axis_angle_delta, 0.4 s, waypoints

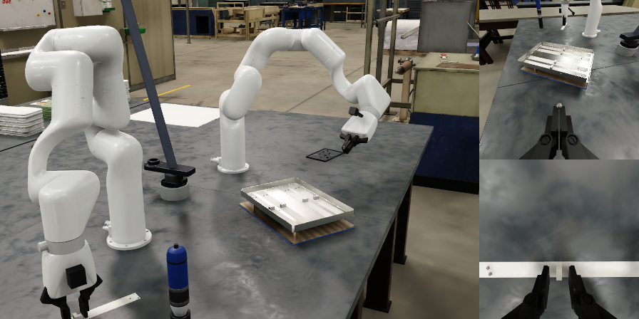R 185 -676 791, 0 0 -100, 46 89 0, 28. L 512 330 909, -22 -84 -49, -97 26 0, 1. Camera 911 -1338 1432, -42 85 -32, 90 44 -1

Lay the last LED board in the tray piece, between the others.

right position: -0.1 0.0 -0.3; gripper: 0.0
left position: 0.0 0.0 0.0; gripper: 0.0
